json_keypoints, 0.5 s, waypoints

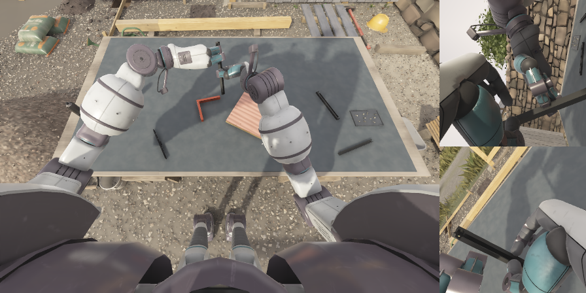R 654 -1 246, 37 85 -36, 74 -51 -43, 1, tips 25 43 133, 27 72 135, 9 56 78. L 662 19 310, 72 -54 -43, 36 83 -43, 10, tips 25 -37 133, 26 -80 136, 9 -55 93. Base. Head 0 68. Camera 129 0 725, 38 0 -93, 0 -100 0
{"right": {"points": [609.0, -103.6, 288.8, 646.0, 4.2, 250.1, 661.7, -6.5, 241.0], "thumb": [24.6, 42.7, 132.9], "index": [27.2, 72.1, 135.3], "middle": [8.5, 56.3, 78.2]}, "left": {"points": [575.1, 83.6, 361.3, 667.2, 31.0, 303.2, 656.4, 6.4, 316.1], "thumb": [24.5, -37.1, 133.4], "index": [25.9, -80.0, 135.5], "middle": [8.9, -54.6, 92.6]}, "base": [0.0, 0.0, 0.000], "head": [0.002, 1.185]}

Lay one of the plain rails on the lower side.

{"right": {"points": [609.0, -103.6, 288.8, 646.6, 3.9, 249.8, 661.4, -6.3, 241.1], "thumb": [25.3, 47.1, 131.2], "index": [27.9, 68.0, 133.3], "middle": [8.6, 55.6, 78.7]}, "left": {"points": [570.9, 87.3, 364.1, 663.0, 34.6, 305.9, 652.1, 9.8, 319.0], "thumb": [23.9, -36.3, 133.4], "index": [26.0, -80.2, 135.4], "middle": [8.9, -54.7, 92.8]}, "base": [-0.2, 0.2, 0.000]}
